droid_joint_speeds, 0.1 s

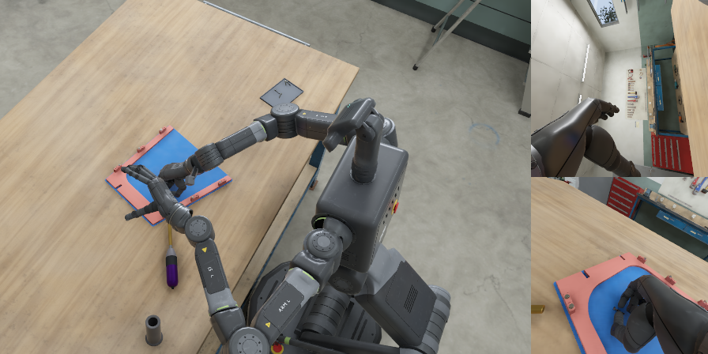R joints 74 8 -77 78 35 -65 70, 592 100 0, -1 24 -97, 99 13 3, 0, tips 17 36 106, 18 58 108, 6 43 74, -10 40 66, -21 39 59. L joints 92 84 -72 127 19 -34 20, 558 335 327, 88 33 -33, -46 75 -48, 96, tips 15 12 123, 21 -106 124, 4 -107 125, -13 -107 121, -27 -101 104. Torso joints 189. Base. Camera 1 1030 1631, 17 -57 -80, -89 -44 12

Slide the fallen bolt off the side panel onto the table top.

[-0.04, -0.02, -0.01, -0.05, -0.03, 0.05, -0.01, 1.00, 0.000, 0.000, 0.000, 0.000, 0.000, 0.000, 0.000, 0.000, 0.000, 0.000, 0.000, 0.000, 0.000, 0.000, 0.000, 0.00, 0.00, 0.00, -0.01, 0.00, 0.01, 0.00, 0.00, 0.000, 0.000, 0.000, 0.000, 0.000, 0.000, 0.000, 0.000, 0.000, 0.000, 0.000, 0.000, 0.000, 0.000, 0.000, 0.000, 0.000, 0.000, 0.00]
